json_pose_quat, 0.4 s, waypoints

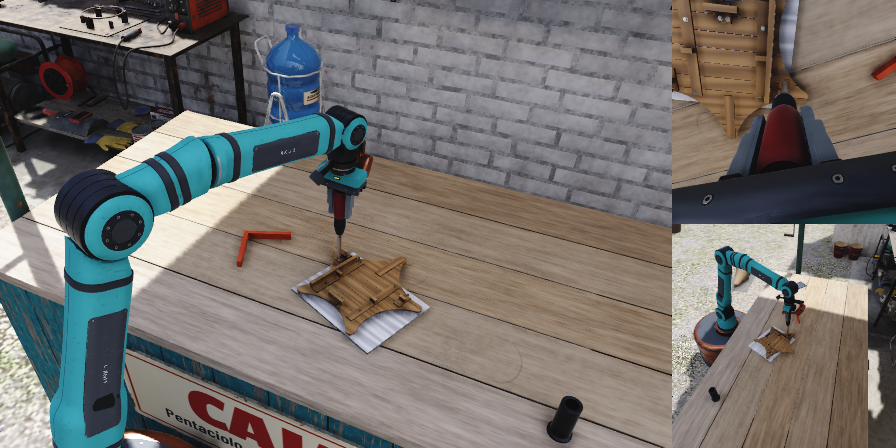R 732 -245 944, -1 0 -100, 8 100 0, 34. Base. Camera -267 -667 1732, 73 32 -61, 41 -91 2
{"arm": {"position": [0.732, -0.245, 0.944], "rotation": [0.005, -0.041, -0.999, -0.002], "gripper": 0.034}, "base": [0.000, 0.000, 0.000]}

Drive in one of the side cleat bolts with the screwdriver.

{"arm": {"position": [0.733, -0.245, 0.937], "gripper": 0.024}}
